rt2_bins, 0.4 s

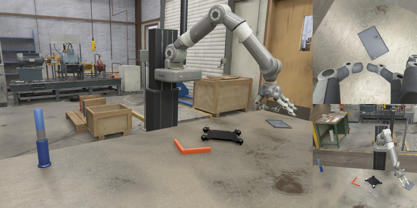R 599 279 104, -14 38 -91, 94 35 0, 8, tips 0 -17 158, 30 121 160, 0 15 160, -30 125 156. Base. Camera 1328 -952 426, -83 52 -22, 53 85 0

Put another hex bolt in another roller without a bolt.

0 130 158 122 106 122 45 241 128 128 128 128 128 128 128 128 128 128 128 128 128 128 128
